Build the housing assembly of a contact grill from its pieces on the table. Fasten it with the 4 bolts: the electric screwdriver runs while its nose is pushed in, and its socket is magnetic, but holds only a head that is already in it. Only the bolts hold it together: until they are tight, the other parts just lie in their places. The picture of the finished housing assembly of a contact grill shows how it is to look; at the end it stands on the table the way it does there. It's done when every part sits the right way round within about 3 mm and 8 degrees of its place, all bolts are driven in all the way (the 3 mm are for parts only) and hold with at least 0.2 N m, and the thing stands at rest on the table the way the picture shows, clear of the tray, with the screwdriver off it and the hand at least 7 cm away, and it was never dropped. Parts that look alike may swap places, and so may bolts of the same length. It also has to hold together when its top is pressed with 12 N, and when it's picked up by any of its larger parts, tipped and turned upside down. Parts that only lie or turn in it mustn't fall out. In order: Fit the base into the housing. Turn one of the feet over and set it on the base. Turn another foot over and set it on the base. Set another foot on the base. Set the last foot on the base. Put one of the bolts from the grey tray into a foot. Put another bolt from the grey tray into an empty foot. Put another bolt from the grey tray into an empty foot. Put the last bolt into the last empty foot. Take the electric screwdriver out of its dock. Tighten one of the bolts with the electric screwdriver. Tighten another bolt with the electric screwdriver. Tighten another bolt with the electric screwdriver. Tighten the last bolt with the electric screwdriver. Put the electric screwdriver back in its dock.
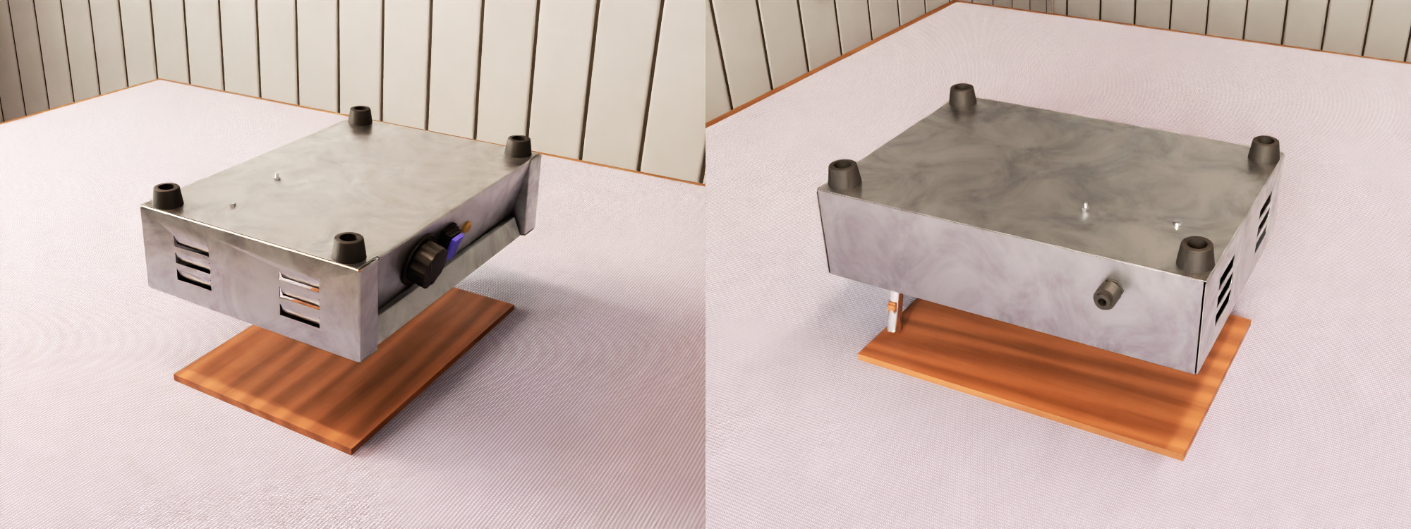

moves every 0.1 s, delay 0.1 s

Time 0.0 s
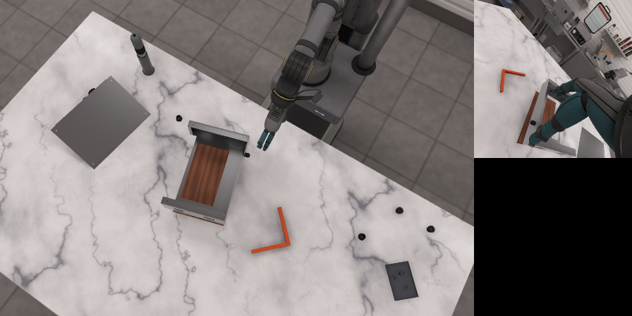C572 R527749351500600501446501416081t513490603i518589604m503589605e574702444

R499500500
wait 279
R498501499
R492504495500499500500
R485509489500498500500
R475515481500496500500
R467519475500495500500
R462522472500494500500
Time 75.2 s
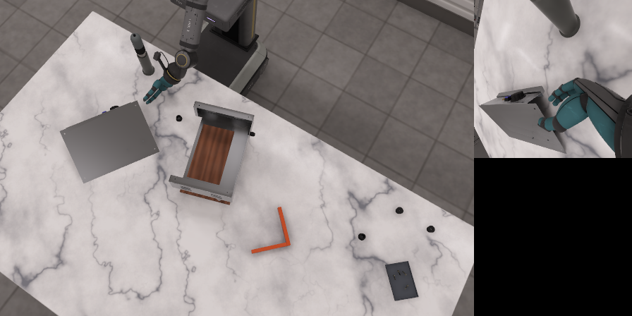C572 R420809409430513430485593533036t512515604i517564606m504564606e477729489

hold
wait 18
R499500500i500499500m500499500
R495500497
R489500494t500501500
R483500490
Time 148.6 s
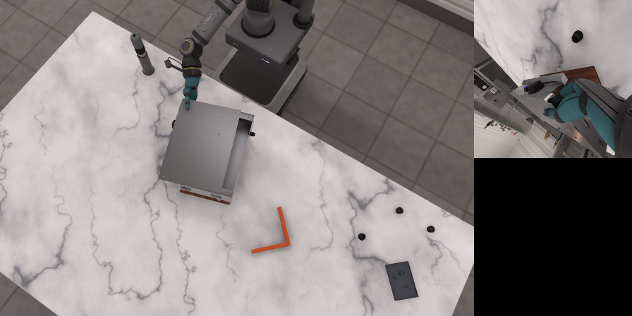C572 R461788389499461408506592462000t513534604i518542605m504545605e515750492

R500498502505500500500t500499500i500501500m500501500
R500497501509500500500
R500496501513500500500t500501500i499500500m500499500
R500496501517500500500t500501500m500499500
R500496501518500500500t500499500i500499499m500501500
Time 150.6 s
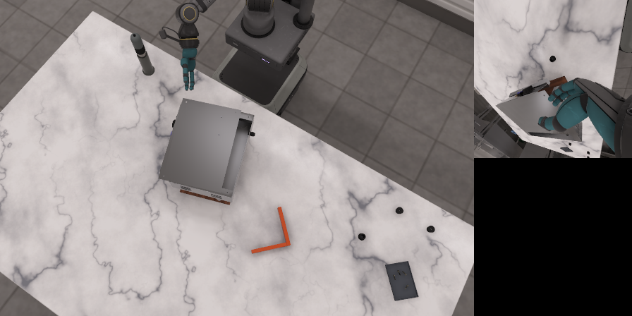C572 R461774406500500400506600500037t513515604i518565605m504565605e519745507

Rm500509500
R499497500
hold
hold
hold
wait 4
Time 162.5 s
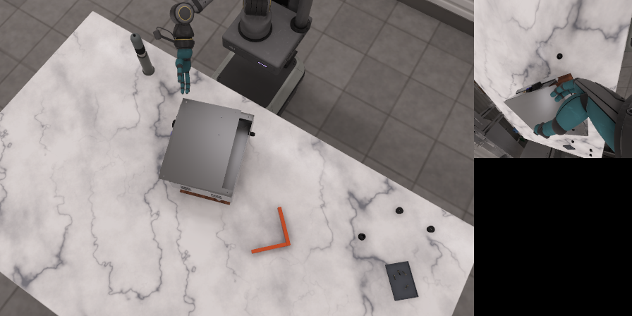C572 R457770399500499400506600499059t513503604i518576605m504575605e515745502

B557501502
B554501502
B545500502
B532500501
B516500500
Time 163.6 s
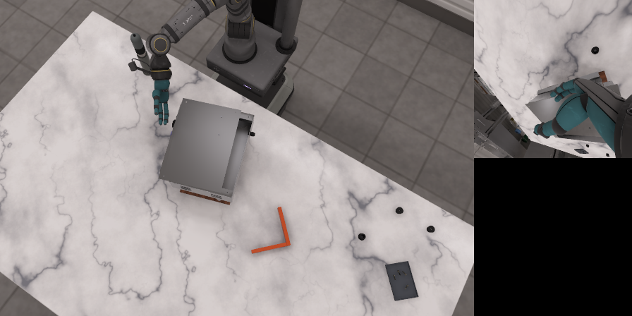C572 R442770374501499400506600499059t513503604i518576605m504575605e498745475

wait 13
R500499499499500499500
R502494495497501498500
R506487489492502495500
R511477482487504492500
R515468477482505487500
R516458474477508483500
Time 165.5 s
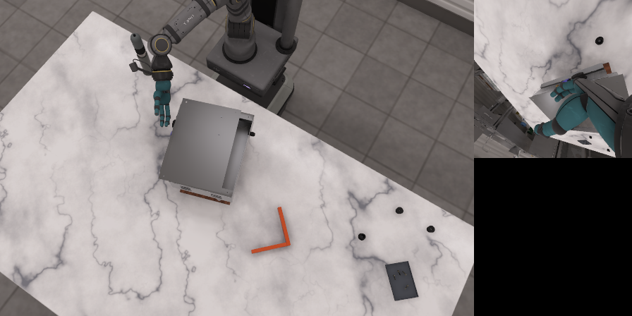C572 R444766370498491400512599491059t513503604i518576605m504575605e499745475

R511449475473513478500
R502442479470519472500
R487442487469526467500e500499506
R471451498471532462500
R456465511474537459500
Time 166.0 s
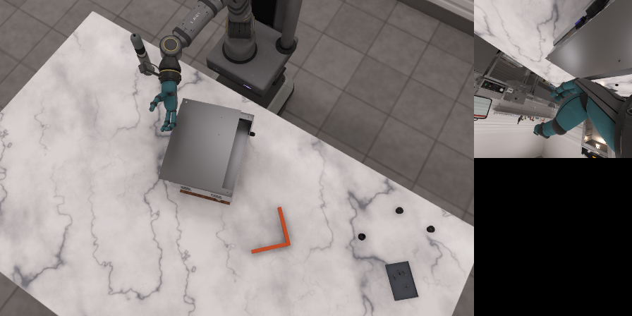C572 R446742360466458416537576447060t513503604i518576605m504575605e500744477

R450482521477540455500
R448502530479542450500
R453524535480542444500
R466545534482539438500
R483560526484534436500e491503489
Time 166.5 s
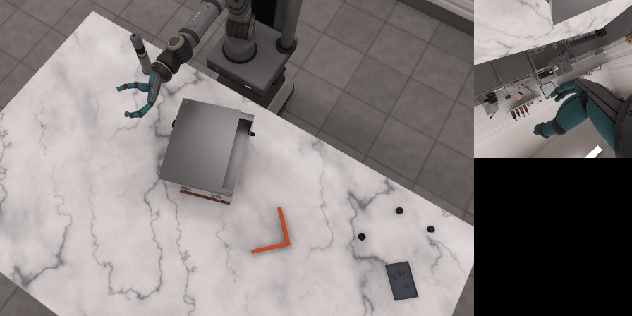C572 R422737371405487472525522406060t513503604i518576605m504575605e500744476

R502566515486528437500
R515564506488522441500
R527556498490517445500
R534547493492513449500
R537537491493510454500
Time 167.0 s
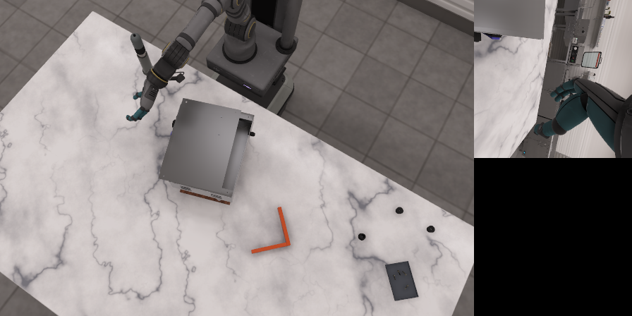C572 R422765379425566504490495401060t513503604i518576605m504575605e496746471

R537527490494507459500
R535519491495505465500
R530512491496504471500
R523507493498502478500
R515503495499501485500
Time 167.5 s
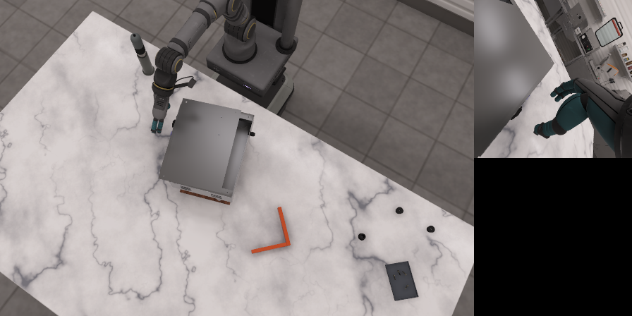C572 R441781375482598502473498404060t513503604i518576605m504575605e492748467

R508502498499501492500
hold
R501500500500500499500
hold
hold
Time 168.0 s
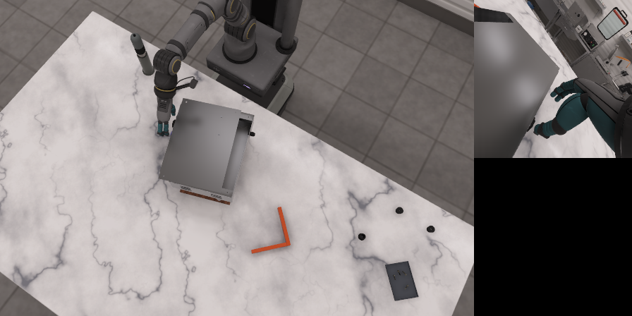C572 R448783374500600501471501404060t513503604i518576605m504575605e491749466

hold
hold
hold
Rt500497500i500502500m500503500
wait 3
Rt500496500i500504500m500504500
Rt500493500i500507500m500506500
Rt500494500
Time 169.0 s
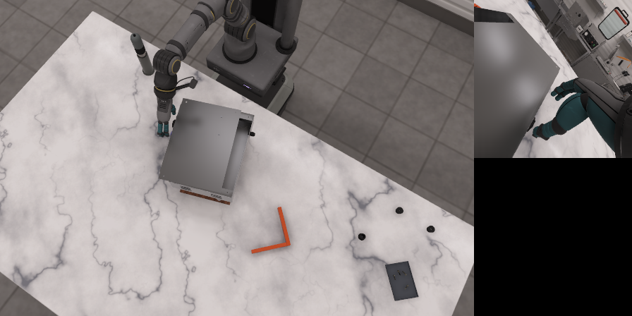C572 R448783374500600501471501404066t513500604i518579605m504579605e491749466

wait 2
Rm500501500
R499500500t500496499i499504499m500505500
R499502500m500505500
R499505500
R500511501m500502500
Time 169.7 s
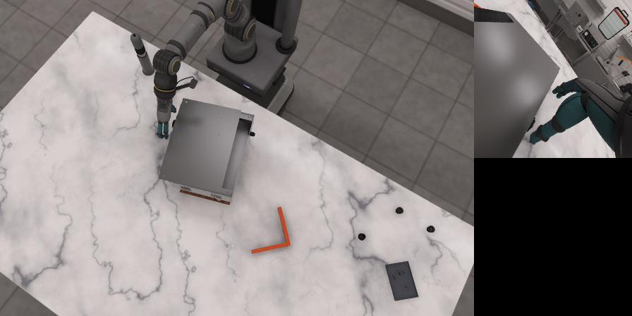C572 R448783374500600501471501404081t513492604i518587605m503587605e491749466

R500513501t500499500
R500512500
R500508500
hold
hold
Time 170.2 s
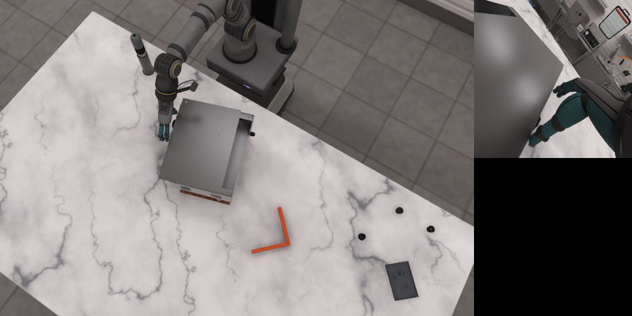C572 R448788374500600501471501404081t512490603i517589604m503589605e491748467

R499500500
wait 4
R501500500
R504500499499500500500
R506499498
R507499498
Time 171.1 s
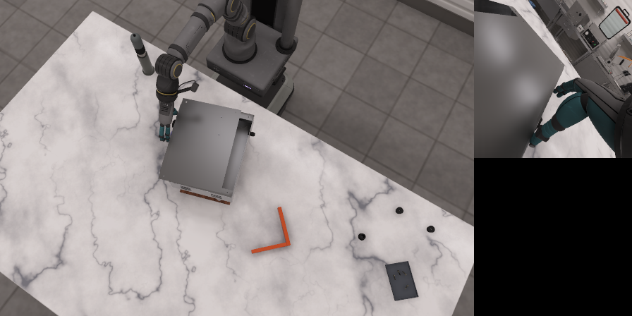C572 R448788374500600501471501404081t512490603i517589604m503589605e491748467

R506500498t502500500i501501500
R506500498
R506500498500499500500
R506500497i502500500
R505500496t501500500
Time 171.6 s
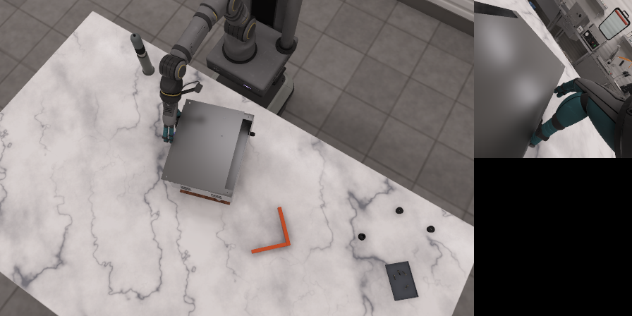C572 R451788373500600500472500404081t513490603i517590604m503589605e492748467

R505500496500501500500
R506500497500502500500i502500500
R506500498500503500500t501500500
R506500498i501500500
R506500499
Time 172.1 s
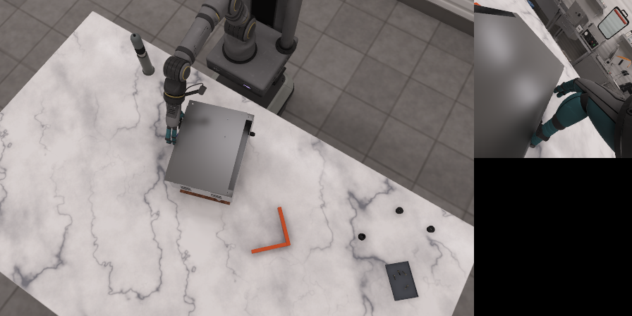C572 R454788371500600500469500405081t512489603i518589604m503589605e493748467

R505500499
R503500499
hold
hold
hold
hold
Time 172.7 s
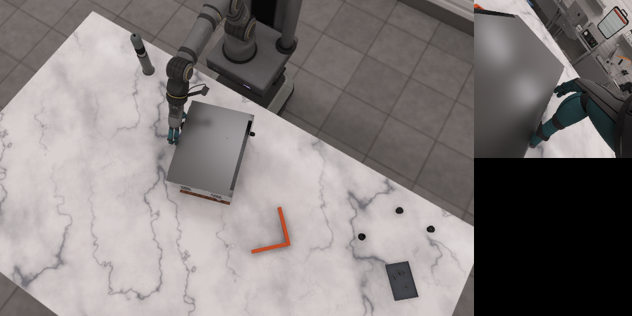C572 R455788371500600500469500405081t512489603i517589604m503589605e494748467

hold
hold
Rt502501500
Ri501499500
hold
Rt503501500
Rt502500501
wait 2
R500500500500501500500t501499500
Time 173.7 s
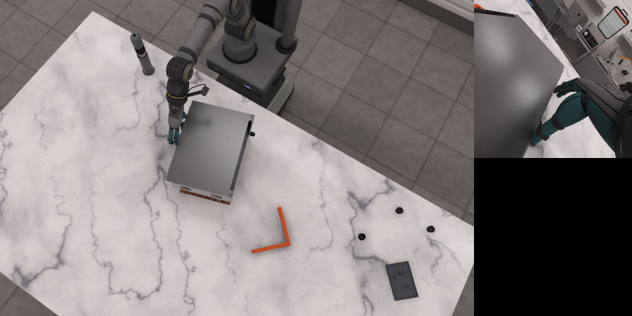C572 R455788371500600500469500405081t513490603i518589604m503589605e494748467

hold
Ri500499500
Ri500498501
Ri500496501
Ri500495502
Ri500495501
Rt502499499i500495501
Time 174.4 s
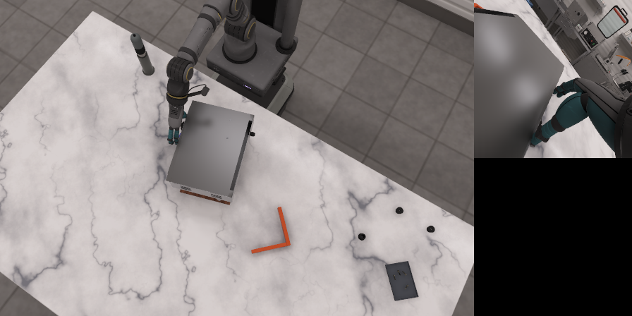C572 R455788371500600500468500405081t512490603i518586605m503589605e494748467

Ri500496501
Rt502499500i500501501
Rt504499500i500503500
Ri501506498
Rt502500500i501506498
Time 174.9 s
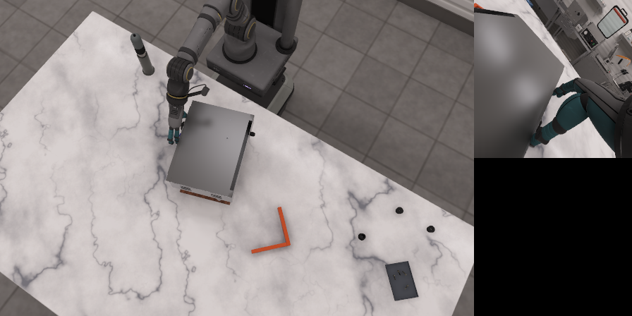C572 R455788371500600500468500405081t512489603i517583606m503589605e494748467

Rt501500500
Rt500500501
hold
Ri500501500
hold
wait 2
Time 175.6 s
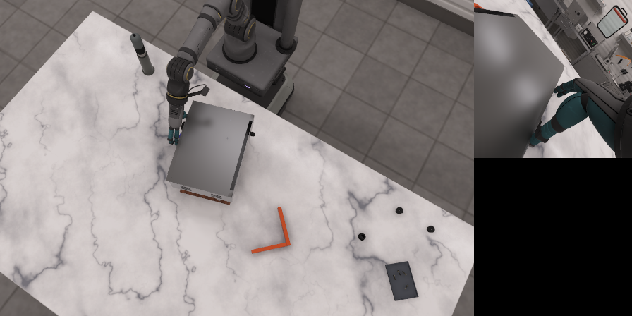C572 R456788371500600500468500405081t513489603i518590604m503589605e494748467

hold
hold
hold
Rt500501500
hold
hold
Rt500499500
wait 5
Ri501499500
hold
Ri501500500
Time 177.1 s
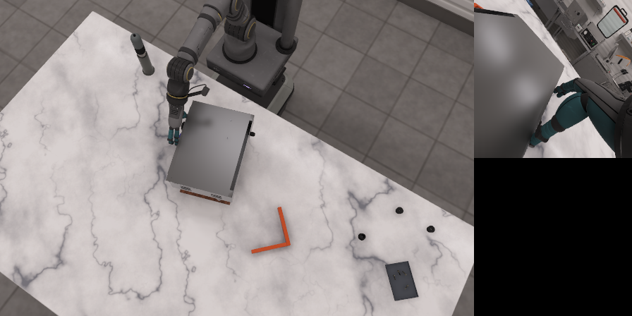C572 R455788371500600500468500405081t513489603i518589604m503589605e494748467

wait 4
Ri500500499
hold
Ri500499500
R501500500i500498501
R502500500i500496502
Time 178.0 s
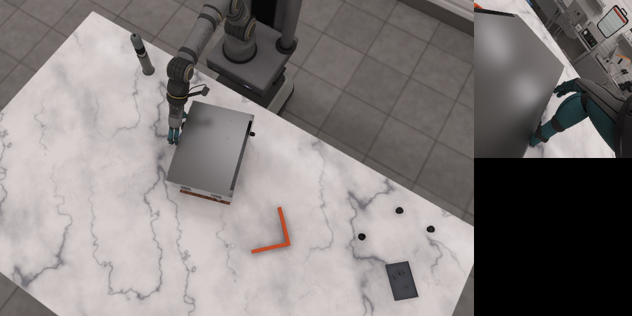C572 R456788371500600500468500405081t513489603i518589604m503589605e494748467

R504500499i500495501
R506500499i501497501
R507500498i501500500
R507500498i502503500
R506500498i501503499
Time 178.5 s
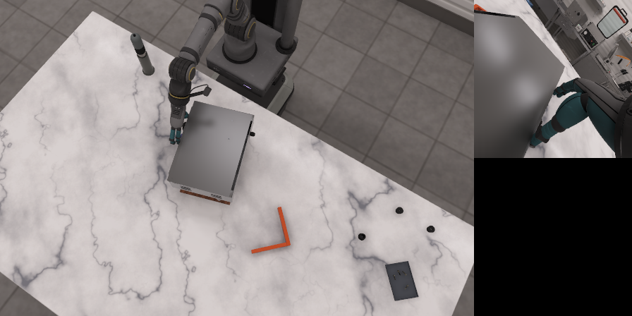C572 R457788370500600500468500405081t511489603i517585605m503589605e495747468

R506501498i501503499
R505500498
hold
R500500500
R497501500
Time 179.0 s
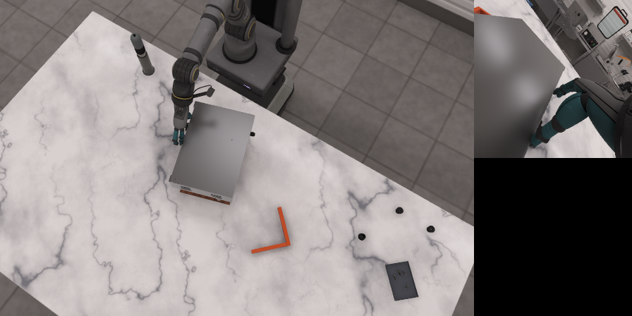C572 R459788370500600500468500405081t511489603i517586605m503589605e495747468

R495496501i501504499
R494486502i501505498
R494476502i500503499
R495470502
R496473501
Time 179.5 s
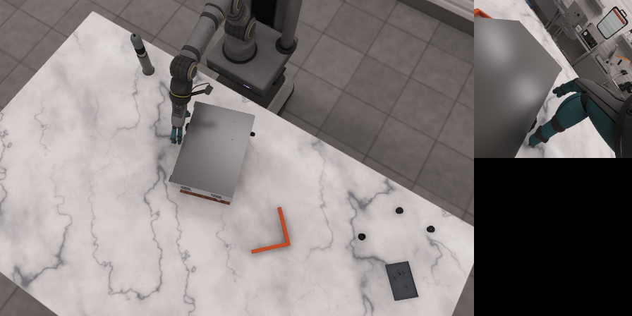C572 R458784370500600500468500405081t513489603i518588605m503589605e495747467

R498483501
R499493500
hold
hold
hold
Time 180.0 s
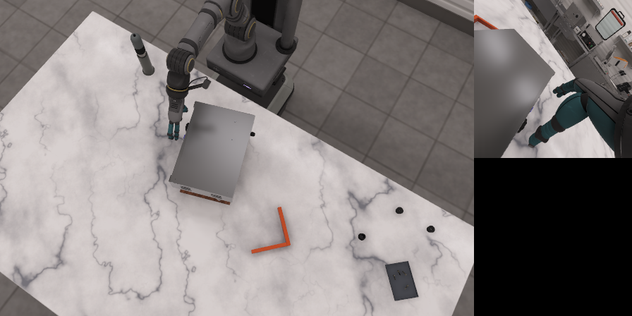C572 R457777370500600500468500405081t513489603i517588605m503589605e494748466

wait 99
Rt501502501i501501500
Rt504514503i502502499m500487500
Rt511545500i504503499m501456486
Rt512561489i505499500m501447464
Rt510557479i505503498m501460454
Rt505538475m500486464
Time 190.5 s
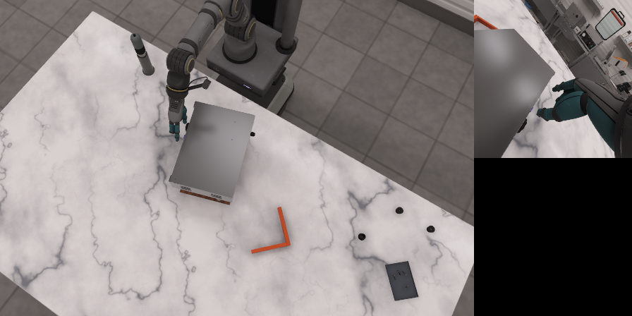C572 R457777370500600500468500405031t522526606i521590604m504549593e494748466

Rm500497481
Rt501509490i500501499
Rt501504495m500500496
hold
hold
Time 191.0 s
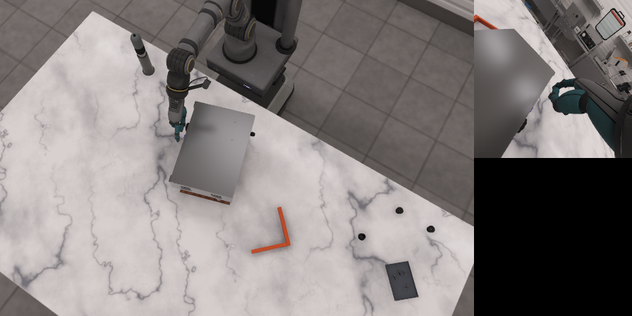C572 R457777370500600500468500405000t527565580i524592602m504534555e494748466

R499497500e503497498
R499492500e503492498
R500486500e502486499
R500480500e500480500
R499475501e500475500
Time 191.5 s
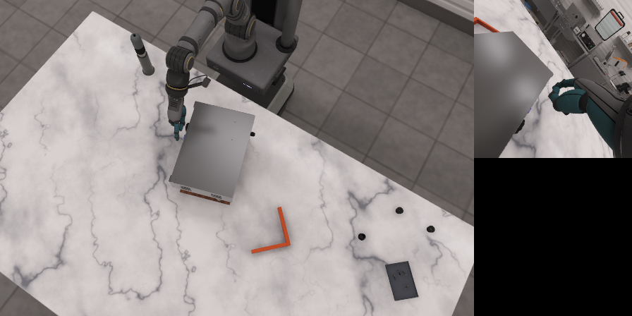C572 R457773370500600500468500405000t528565580i524592602m504534554e495746465

R499470500e500469500
R500466500e500465500
R500463500e500460500
R499460500e500454500
R499457500e500448501
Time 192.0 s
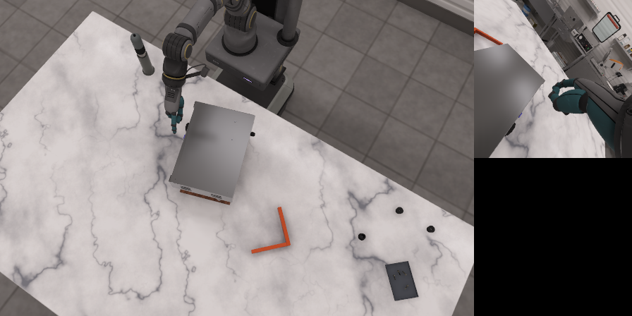C572 R457760370500600500468500405000t528565580i524592602m504534554e494734465

R499456499e500442501
R499456499e501435502
R499457499e501430503
R499458498e502425504
R498460498e502421504
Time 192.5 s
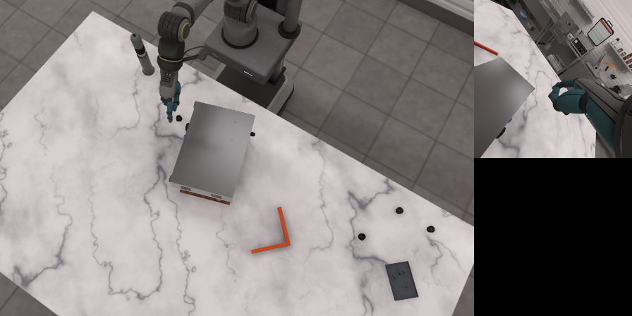C572 R458739371499600498468498405000t528565580i524592602m504534554e494722464

R498464497e502419505
R498468497e502419506
R498473497e502421506
R498478497e503425506
R497484497e503432506
